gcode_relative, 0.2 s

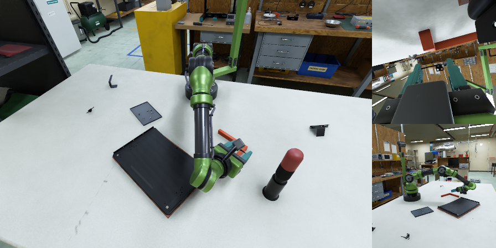R 424 -110 57, -29 88 -37, -96 -28 8, 53. Camera 678 -441 542, -65 33 -69, 47 88 -2

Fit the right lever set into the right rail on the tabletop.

G91 G1 X0.0 Y0.0 Z0.0 A0.0 B0.0 C0.0 S47.3
